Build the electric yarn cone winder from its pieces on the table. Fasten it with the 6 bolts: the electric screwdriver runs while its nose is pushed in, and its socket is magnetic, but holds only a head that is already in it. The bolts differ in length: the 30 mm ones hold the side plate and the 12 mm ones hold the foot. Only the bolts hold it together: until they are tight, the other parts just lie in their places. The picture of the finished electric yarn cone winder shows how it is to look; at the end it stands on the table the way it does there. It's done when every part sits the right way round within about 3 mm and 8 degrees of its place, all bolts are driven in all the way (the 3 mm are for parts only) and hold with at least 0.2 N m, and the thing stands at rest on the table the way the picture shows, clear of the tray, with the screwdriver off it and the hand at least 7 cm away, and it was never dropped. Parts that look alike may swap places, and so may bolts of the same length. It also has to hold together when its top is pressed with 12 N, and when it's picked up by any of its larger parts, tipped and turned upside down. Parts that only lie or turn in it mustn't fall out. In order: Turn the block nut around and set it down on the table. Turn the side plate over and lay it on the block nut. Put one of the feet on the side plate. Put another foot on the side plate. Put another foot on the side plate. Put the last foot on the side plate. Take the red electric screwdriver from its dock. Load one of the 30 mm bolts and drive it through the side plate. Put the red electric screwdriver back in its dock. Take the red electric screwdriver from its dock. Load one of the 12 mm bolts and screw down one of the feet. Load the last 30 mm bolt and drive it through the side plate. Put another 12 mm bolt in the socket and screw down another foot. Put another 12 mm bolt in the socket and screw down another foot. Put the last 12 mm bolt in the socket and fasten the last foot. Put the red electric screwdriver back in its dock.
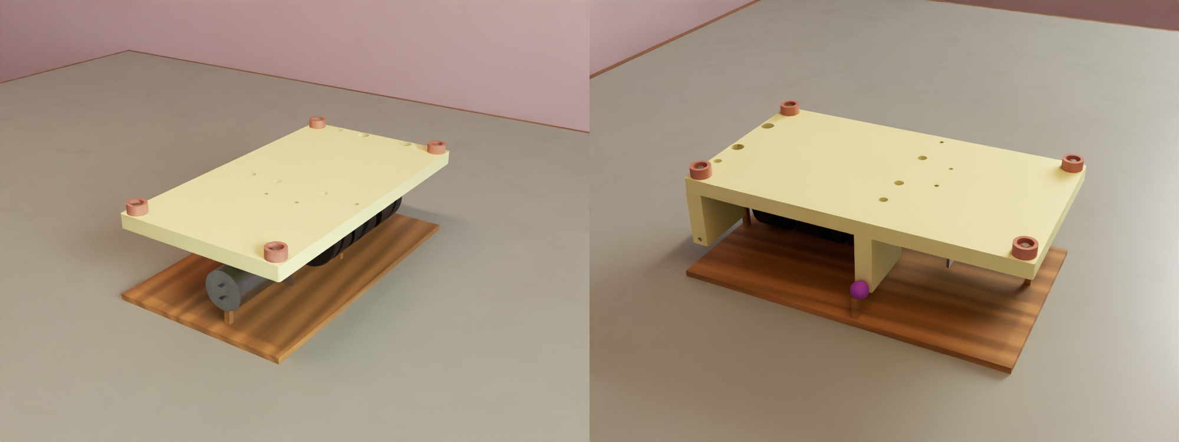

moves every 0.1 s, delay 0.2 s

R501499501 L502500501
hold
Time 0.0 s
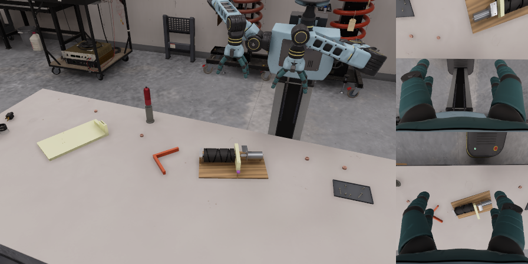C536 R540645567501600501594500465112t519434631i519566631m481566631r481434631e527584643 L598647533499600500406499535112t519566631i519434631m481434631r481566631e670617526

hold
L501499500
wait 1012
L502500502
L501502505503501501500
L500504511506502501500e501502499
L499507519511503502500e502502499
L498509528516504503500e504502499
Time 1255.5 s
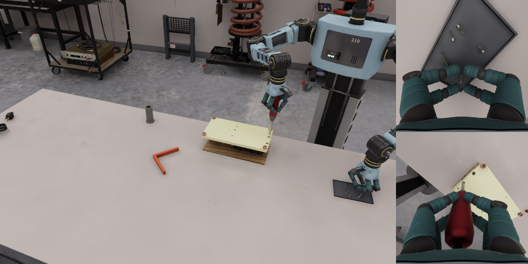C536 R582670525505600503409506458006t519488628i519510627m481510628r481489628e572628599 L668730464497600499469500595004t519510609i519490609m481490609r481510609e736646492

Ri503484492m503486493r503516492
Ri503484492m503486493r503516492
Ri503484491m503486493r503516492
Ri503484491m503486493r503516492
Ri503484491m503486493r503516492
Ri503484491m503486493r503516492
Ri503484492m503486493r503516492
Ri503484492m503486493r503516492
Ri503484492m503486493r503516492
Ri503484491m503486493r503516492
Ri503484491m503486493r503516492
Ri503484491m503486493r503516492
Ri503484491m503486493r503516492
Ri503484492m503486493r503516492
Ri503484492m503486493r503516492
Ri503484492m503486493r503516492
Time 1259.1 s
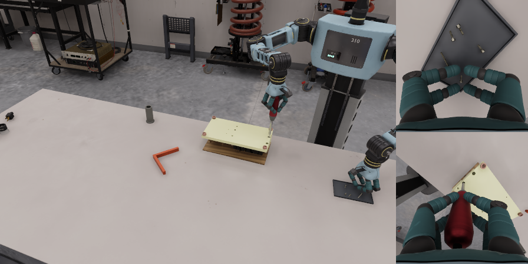C536 R582670525505600503409506458006t519488628i519510627m481510628r481489628e572628599 L668730464497600499469500595004t519510609i519490609m481490609r481510609e736646492

Ri503484491m503486493r503516492
Ri503484492m503486493r503516492
Ri503484492m503486493r503516492
Ri503484492m503486493r503516492
Ri503484491m503486493r503516492
Ri503484491m503486493r503516492
Ri503484491m503486493r503516492
Ri503484492m503486493r503516492
Ri503484492m503486493r503516492
Ri503484492m504486493r503516492
Ri503484491m504486493r503516492
Ri503484491m504486493r503516492
Ri503484491m504486493r503516492
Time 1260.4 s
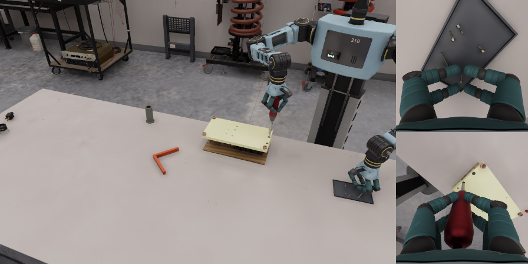C536 R582670525505600503409506458006t519488628i519510627m481510628r481489628e572628599 L668730464497600499469500595004t519510609i519490609m481490609r481510609e736646492

Ri503484492m504486493r503516492
Ri503484492m504486493r504516492
Ri503484492m504486493r504516492
Ri503484491m504486493r504516492
Ri503484491m504486493r504516492
Ri503484491m504486493r504516492
Ri503484492m504486494r504516492
Ri503484492m504487494r504516492
Ri503484492m504486493r504516492
Ri503484492m504486493r504516492
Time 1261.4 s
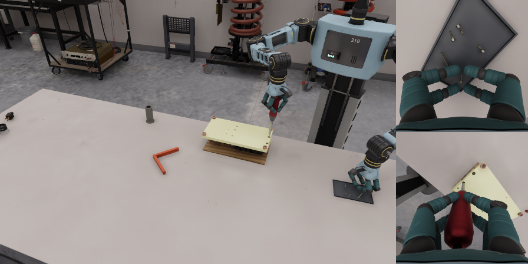C536 R582670525505600503409506458006t519488628i519510627m481510628r481489628e572628599 L668730464497600499469500595004t519510609i519490609m481490609r481510609e736646492

Ri503484492m504486493r504516492
Ri503484492m504486493r504516492
Ri503484492m504486493r504516492
Ri504484492m504486493r504516492
Ri504484492m504486493r504516492
Ri504484491m504486493r504516492
Ri504484491m504486493r504516492
Ri504484492m504486493r504516492
Ri504484492m504486493r504516492
Ri504484492m504486493r504516492
Ri504484492m504486493r504516492
Ri504484492m504486493r504516492
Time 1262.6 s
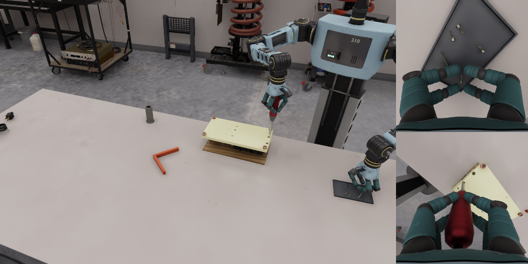C536 R582670525505600503409506458006t519488628i519510627m481510628r481489628e572628599 L668730464497600499469500595004t519510609i519490609m481490609r481510609e736646492

Ri504484492m504486493r504516492
Ri504484492m504486493r504516492
Ri504484491m504486493r504516492
Ri504484491m504486493r504516492
Ri504484492m504486493r504516492
Ri504484492m504486493r504516492
Ri504484492m504486493r504516492
Ri504484492m504486493r504516492
Ri504484492m504486493r504516492
Ri504484492m504486493r504516492
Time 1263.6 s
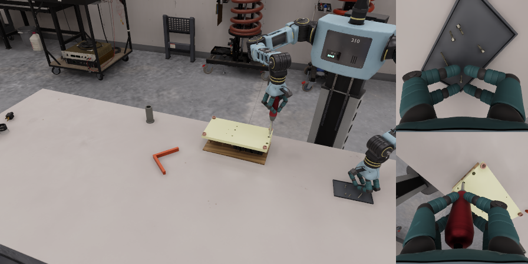C536 R582670525505600503409506458006t519488628i519510627m481510628r481489628e572628599 L668730464497600499469500595004t519510609i519490609m481490609r481510609e736646492

Ri504484492m504486493r504516492
Ri504484492m504486493r504516492
Rt498508497i504484492m504486493r504516492
Ri504484492m504486493r504516492
Ri504484492m504486493r504516492
Ri504484492m504486493r504516492
Ri504484492m504486493r504516492
Ri504484492m504486493r504516492
Ri504484492m504486493r504516492
Ri504484492m504486493r504516492
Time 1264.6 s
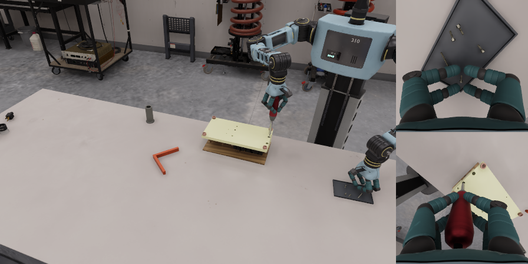C536 R582670525505600503409506458006t518487628i519510627m481510628r481489628e572628599 L668730464497600499469500595004t519510609i519490609m481490609r481510609e736646492

Ri504484492m504486493r504516492
Ri504484492m504486493r504516492
Ri503484492m504486493r504516492
Ri503484492m504486493r504516492
Ri503484492m504486493r504516492
Ri503484491m504486493r503516492
Ri503484491m503486493r503516492
Ri503484491m503486493r503516492
Ri503484491m503486493r503516492
Ri503484491m503486493r503516492
Ri503484491m503486493r503516492
Ri503484491m503486493r503516492
Ri503484491m503486493r503516492
Ri503484491m503486493r503516492
Ri503484491m503486493r503516492
Ri503484491m503486493r503516492
Ri503484491m503486493r503516492
R500499501t499509496i503484491m503486493r503516492
Ri503484491m503486493r503516492
R500500501i503484491m503486493r503516492
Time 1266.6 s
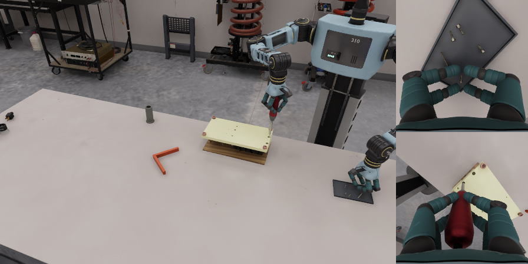C536 R582670525505600503409506458006t518487628i519510627m481510628r481489628e572628599 L668730464497600499469500595004t519510609i519490609m481490609r481510609e736646492

R500501501i503484491m503486493r503516492
R500501501i503484491m503486493r503516492
R500502501i503484491m503486493r503516492
Ri503484491m503486492r503516492
Ri503484491m503486492r503516492
R500501501i503484491m503486493r503516492
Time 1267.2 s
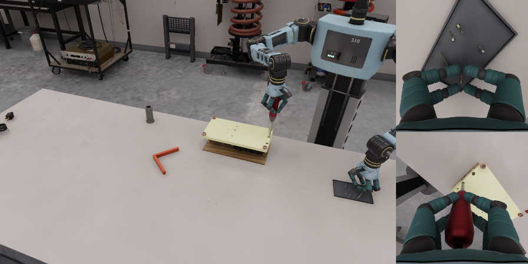C536 R582670525505600503409506458006t518488628i519510627m481510628r481489628e572628598 L668730464497600499469500595004t519510609i519490609m481490609r481510609e736646492

R500500501i503484491m503486493r503516492
Ri503484491m503486493r503516492
Ri503484491m503486493r503516492
Ri503484491m503486493r503516492
Ri503484491m503486493r503516492
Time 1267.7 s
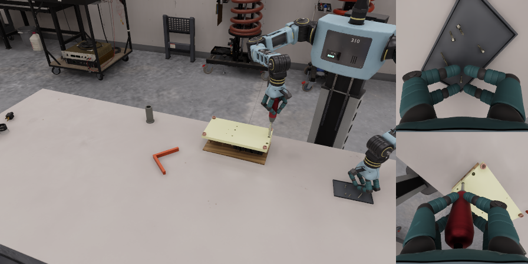C536 R582671525505600503409506458006t518488628i519510627m481510628r481489628e572629598 L668730464497600499469500595004t519510609i519490609m481490609r481510609e736646492

Ri503484491m503486493r503516492
Ri503484491m503486493r503516492
Ri503484491m503486493r503516492
Ri503484491m503486493r503516492
Ri503484491m503486493r503516492
Ri503484491m503486493r503516492
Ri503484491m503486493r503516492
Ri503484491m503486493r503516492
Ri503484491m503486493r503516492
Ri503484491m503486493r503516492
Ri503484491m503486493r503516492
Ri503484491m503486493r503516492
Ri503484491m503486493r503516492
Ri503484491m503486493r503516492
Ri503484491m503486493r503516492
Ri503484491m503486493r503516492
Ri503484491m503486493r503516492
Ri502484491m503486493r503516492
Ri502484491m503486493r503516492
Ri502484491m503487493r503516492
Ri502484491m503487493r502516492
Ri502484491m502487493r502516492
Ri502484491m502486493r502516492
Ri502484491m502486493r502516492
Ri502484491m502486493r502516492
Ri502484491m502486493r502516492
Rt500509496i502484491m502486493r502516492
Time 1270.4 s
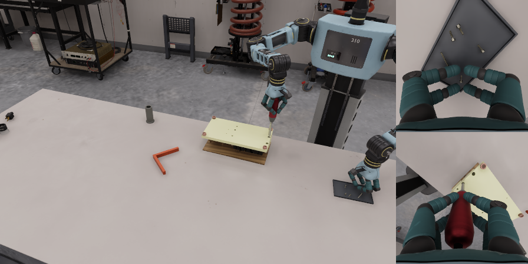C536 R582671525505600503409506458006t518488628i519510627m481510628r481489628e572629598 L668730464497600499469500595004t519510609i519490609m481490609r481510609e736646492

Ri502484491m502486493r502516492
Ri502484491m502487493r502516492
Ri502484491m502487493r502516492
Ri502484491m502487493r502516492
Ri502484491m502487493r502516492
Ri502484491m502487493r502516492
Ri502484491m502487493r502516492
Ri502484491m502487494r502516492
Ri502484491m502487494r502516492
Ri502484491m502487494r502516492
Ri502484491m502487493r502516492
Ri502484491m502487493r502516492
Ri502484491m502487493r502516492
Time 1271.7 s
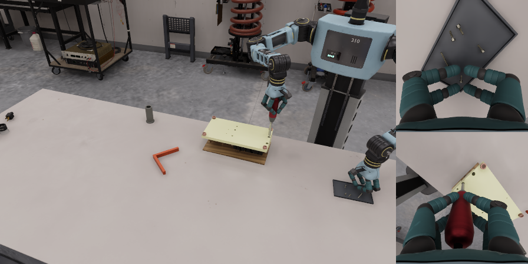C536 R582671525505600503409506458006t519488628i519510627m481510628r481489628e572629598 L668730464497600499469500595004t519510609i519490609m481490609r481510609e736646492

Ri502484491m502487494r502516492
Ri502484491m502487494r502516492
Ri502484491m502487494r502516492
Ri502484491m502487494r502516492
Ri502484491m502487494r502516492
Ri502484491m503487493r502516492
Ri502484491m503487493r502516492
Ri502484491m503487494r502516492
Ri502484491m503487494r503516492
Ri502484491m503487494r503516492
Ri502484491m503487494r503516492
Ri502484491m503487494r503516492
Ri502484491m503487494r503516492
Ri502484491m503487494r503516492
Ri503484491m503487494r503516492
Ri503484491m503487494r503516492
Ri503484491m503487494r503516492
Ri503484491m503487494r503516492
Ri503484491m503487494r503516492
Ri503484491m503487494r503516492
Ri503484491m503487494r503516492
Ri503484491m503487494r503516492
Ri503484491m503487494r503516492
Ri503484491m503487494r503516492
Ri503484491m503487494r503516492
Ri503484491m503487494r503516492
Ri503484491m503487494r503516492
Ri503484491m503487494r503516492
Ri503484491m503487493r503516492
Ri503484491m503487493r503516492
Ri503484491m503487494r503516492
Ri503484491m503487494r503516492
Ri503484491m503487494r503516492
Ri503484491m503487494r503516492
Ri503484491m503487494r503516492
Ri503484491m503487494r503516492
Ri503484491m503487494r503516492
Rt499508496i503484491m503487494r503516492
Ri503484491m503487494r503516492
Ri503484491m503487494r503516492
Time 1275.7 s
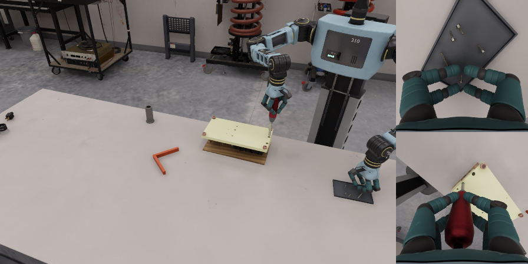C536 R582671525505600503409506458006t519488628i519510627m481510628r481489628e572629598 L668730464497600499469500595004t519510609i519490609m481490609r481510609e736646492

Ri503484491m503487494r503516492
Ri503484491m503487494r503516492
Ri503484491m503487494r503516492
Ri503484491m503487494r503516492
Ri503484491m503487494r503516492
Ri503484491m503487494r503516492
Ri503484491m503487494r503516492
Ri503484491m503487494r503516492
Ri503484491m503487494r503516492
Ri503484491m503487494r503516492
Ri503484491m503487494r503516492
Ri503484491m503487494r503516492
Ri503484491m503487494r503516492
Ri503484491m503487494r503516492
Rt499508497i503484491m503487494r503516492
Ri503484491m503487494r503516492
Ri503484491m503487494r503516492
Ri503484491m503487494r503516492
Ri503484491m503487494r503516492
Ri503484491m503487494r503516492
Ri503484491m503487494r503516492
Ri503484491m503487494r503516492
Ri503484491m503487494r503516492
Ri503484491m503487494r503516492
Ri503484491m503487494r503516492
Ri503484491m503487494r503516492
Ri503484491m503487494r503516492
Ri503484491m503487494r503516492
Ri503484491m503487494r503516492
Ri503484491m503487494r503516492
Ri503484491m503487494r503516492
Ri503484491m503487494r503516492
Ri503484491m503487494r503516492
Ri503484491m503487494r503516492
Ri503484491m503487494r503516492
Ri503484491m503487494r503516492
Ri503484491m503487494r503516492
Ri503484491m503487494r503516492
Ri503484491m503487494r503516492
Ri503484491m503487494r503516492
Ri503484491m503487494r503516492
Ri503484491m503487494r503516492
Ri503484491m503487494r503516492
Ri503484491m503487494r503516492
Ri503484491m503487494r503516492
Ri503484491m503487494r503516492
Ri503484491m503487494r503516492
Ri503484491m503487494r503516492
Ri503484491m503487494r503516492
Ri503484491m503487494r503516492
R501499502i503484491m503487494r503516492
R501501502499500500500i503484491m503487494r503516492
R502503503i503484491m503487494r503516492
R502504503498500500500i503484491m503487494r503516492
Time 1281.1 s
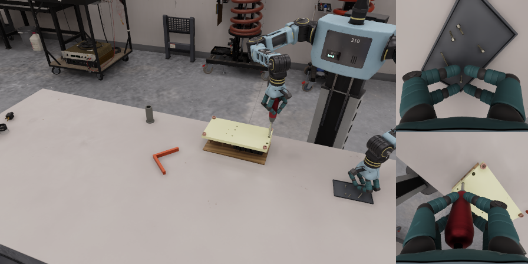C536 R582671525505600503409506458006t519488628i519510627m481510628r481489628e572629599 L668730464497600499469500595004t519510609i519490609m481490609r481510609e736646492

R502504504i503484491m503487494r503516492
R502505504i503484491m503487494r503516492
R501505503499500500500i503484491m503487494r503516492
R501505502i503484491m503487494r503516492
Ri503484491m503487494r503516492
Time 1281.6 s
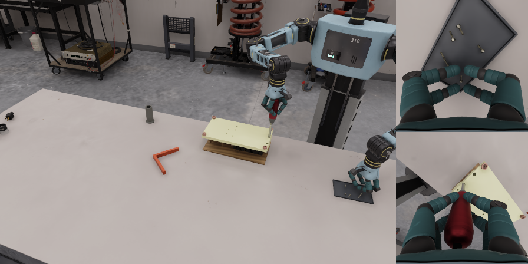C536 R583674526505600501409505458006t519488628i519510627m481510628r481489628e571630600 L668730464497600499469500595004t519510609i519490609m481490609r481510609e736646492

R501502501i503484491m503487494r503516492
Ri503484491m503487494r503516492
Ri503484491m503487494r503516492
R500499502i503484491m503487494r503516492
Ri503484491m503487494r503516492
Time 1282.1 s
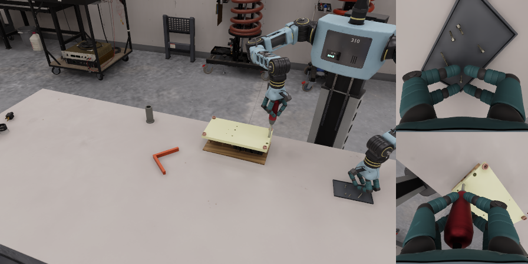C536 R583675526505600501409505458006t519488628i519510627m481510628r481489628e571631600 L668730464497600499469500595004t519510609i519490609m481490609r481510609e736646492

Ri503484491m503487494r503516492
Ri503484491m503487494r503516492
Ri503484491m503487494r503516492
Ri503484491m503487494r503516492
Ri503484491m503487494r503516492
Ri503484491m503487494r503516492
Ri503484491m503487494r503516492
Ri503484491m503487494r503516492
Ri503484491m503487494r503516492
Ri503484491m503487494r503516492
Ri503484491m503487494r503516492
Ri503484491m503487494r503516492
Ri503484491m503487494r503516492
Ri503484491m503487494r503516492
Ri503484491m503487494r503516492
Ri503484491m503487494r503516492
Ri503484491m503487494r503516492
Ri503484491m503487494r503516492
Ri503484491m503487494r503516492
Ri503484491m503487494r503516492
Ri503484491m503487494r503516492
Ri503484491m503487494r503516492
Ri503484491m503487494r503516492
Ri503484491m503487494r503516492
Ri503484491m503487494r503516492
Ri503484491m503487494r503516492
Ri503484491m503487494r503516492
Ri503484491m503487494r503516492
Ri503484491m503487494r503516492
Ri503484491m503487494r503516492
Ri503484491m503487494r503516492
Ri503484491m503487494r503516492
Ri503484491m503487494r503516492
Ri503484491m503487494r503516492
Ri503484491m503487494r503516492
Ri503484491m503487494r503516492
Ri503484491m503487494r503516492
R501499501i503484492m503488495r503515493
R501502501t499507497i503486492m503490495r503513494
R501504501i503487493m503491496r503512494
R500506501t499506497i503487493m503491496r503512494
R500507501t499506498i503488494m503492497r503511495
R500509501t499505498i503488494m503492497r503511495
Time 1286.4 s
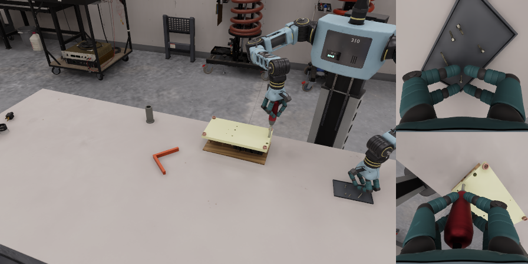C536 R583676526505600501409505458006t519488628i519510627m481510628r481488628e571631601 L668730464497600499469500595004t519510609i519490609m481490609r481510609e736646492

R500507501i503489494m504493497r503511495
R500504502i503489494m504493497r503511495
R500504502i503489494m504493497r503510496
Ri503489494m504493497r503510496
R500505502i503489495m504493498r503510496
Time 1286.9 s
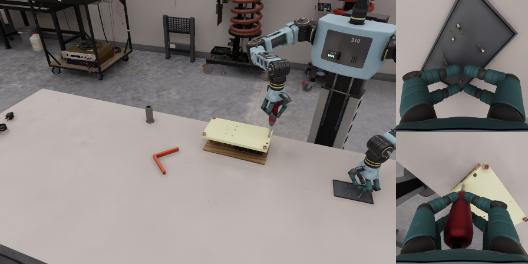C536 R583677526505600501409505458007t519487628i519510627m481510628r481488628e572632601 L668730464497600499469500595004t519510609i519490609m481490609r481510609e736646492

Ri503489495m504493498r503510496
Ri503489495m504494498r503510496
Ri503489495m504493497r503510496
R500505501i503489495m504493497r503510496
Ri503489495m504493497r503510496
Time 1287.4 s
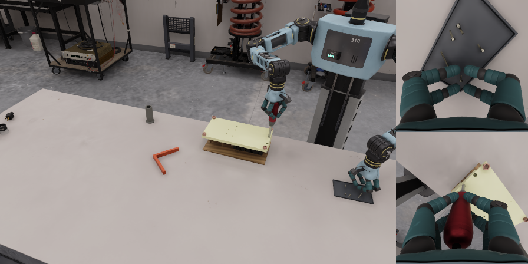C536 R583678526505600501409505458007t519487628i519510627m481510628r481488628e572632601 L668730464497600499469500595004t519510609i519490609m481490609r481510609e736646492

Ri503489495m504494498r503510496
Ri503489495m504494498r503510496
R499505502i503489495m504494498r503510496
Ri503489495m503493498r503510496
Ri503489495m503493498r503510496
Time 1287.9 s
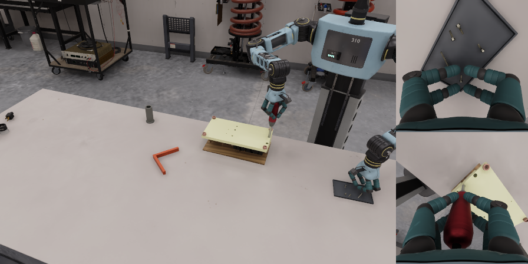C536 R583678526505600501409505458007t519487628i519510627m481510627r481488628e572632601 L668730464497600499469500595004t519510609i519490609m481490609r481510609e736646492

Ri503489495m503493498r503510496
R500505502i503489495m503493497r503510496
Ri503489495m503493497r503510496
Ri503490495m503493497r503510496
Ri503490495m503494498r503510496
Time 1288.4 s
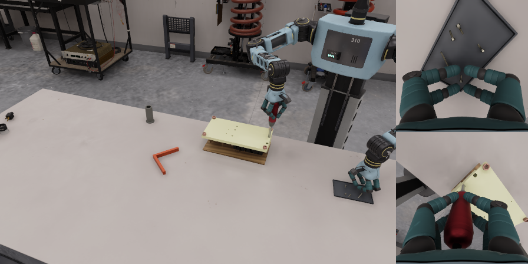C536 R583678526505600501409505458007t519487628i519510627m481510627r481488628e572632601 L668730464497600499469500595004t519510609i519490609m481490609r481510609e736646492

R499505501i503490495m503494498r503510496
Ri503489495m503494498r503510496
R500505501i503489495m503493498r503510496
R500505502i503489495m503493498r503510496
Ri503489495m503493498r503510496
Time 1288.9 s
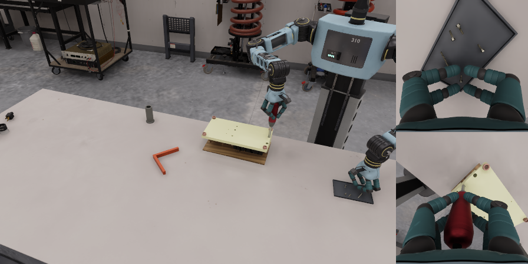C536 R583678526505600501409505458007t519487628i519510627m481510627r481489628e572632601 L668730464497600499469500595004t519510609i519490609m481490609r481510609e736646492

Ri503490495m503493498r503510496
R500506502i503490495m503493497r503510496
Ri503490495m503493497r503510496
Ri503490495m503493497r503510496
R499505502i503490495m503494498r503510496
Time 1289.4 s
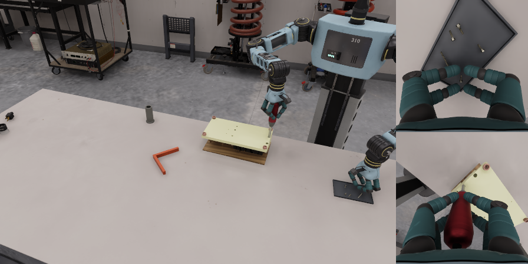C536 R583678526505600501409505458007t519487628i519510627m481510627r481489628e572632601 L668730464497600499469500595004t519510609i519490609m481490609r481510609e736646492

Ri503490495m503494498r503510496
Ri503490495m503494498r503510496
Ri503490495m503493498r503510496
R500505501i503490495m503493498r503510496
Ri503490495m503493498r503510496
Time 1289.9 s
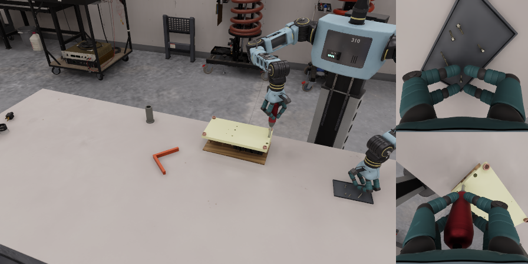C536 R583678526505600501409505458007t519488628i519510627m481510627r481489628e572632601 L668730464497600499469500595004t519510609i519490609m481490609r481510609e736646492

Ri503490495m503493497r503510496
R500506502i503490495m503493497r503510496
Ri503490495m503493497r503510496
Ri503490495m503493498r503510496
R499505502i503490496m503493498r503510496
